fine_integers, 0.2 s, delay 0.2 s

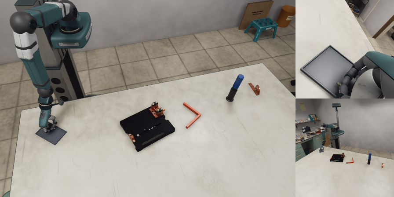R -36 -485 4, 17 1 -98, -45 -89 -9, 0, tips 18 38 106, 19 52 107, 6 45 63. Base. Camera 489 -1148 1047, 2 65 -76, 100 -2 0
-3635,-48536,371,-29952,7215,-2579,0,1772,3781,10585,1918,5182,10728,625,4470,6298,0,0,0

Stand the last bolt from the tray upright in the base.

-3641,-48552,2145,-29949,7225,-2571,0,1856,4564,10148,2105,4413,10286,625,4476,6284,-3,0,0
